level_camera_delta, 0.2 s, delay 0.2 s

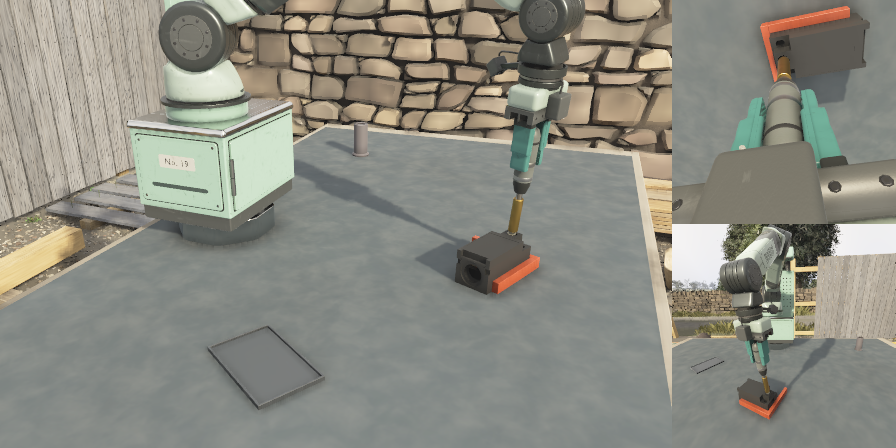R 304 276 893, -1 100 10, -73 6 -68, 31. Camera 476, 0 40 92, 100 1 0

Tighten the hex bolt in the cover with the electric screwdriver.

R500506501500500500490
